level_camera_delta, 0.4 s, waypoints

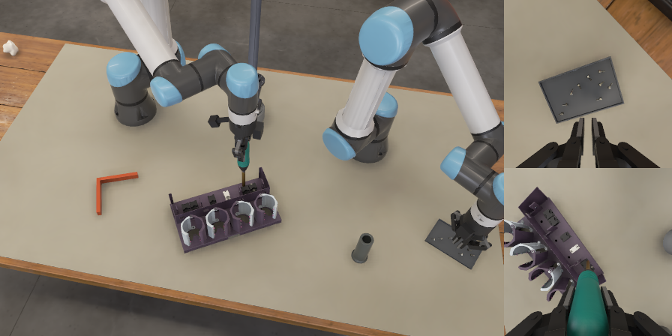R -20 1036 816, -1 100 1, 27 -1 96, 36. L 596 1169 597, -3 100 2, 53 4 -85, 10. Camera 2011, 0 81 59, 100 0 0

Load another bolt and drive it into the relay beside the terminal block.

R501499501500501500491 L494496500498463495500
